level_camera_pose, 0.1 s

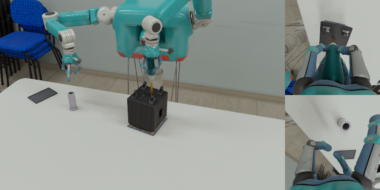R -390 742 1355, -1 100 0, -100 -1 1, 11, tips 0 -12 111, 96 0 108, 0 12 111, -94 0 110. L 37 621 1165, 0 100 -1, 44 -1 -90, 26, tips 0 20 122, 20 0 122, 0 -20 122, -21 0 122. Base. Camera 1693, -1 55 84, 100 1 0
R402685589499600500400499501011t500500500i500500500m500500500r500500500 L509655541500600499544499410026t500500500i500500500m500500500r500500500 B500500500

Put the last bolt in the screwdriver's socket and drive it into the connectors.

Ri499500501r497500497 L509656541500600500544500410011t500470480i459503464m502540467r540503466
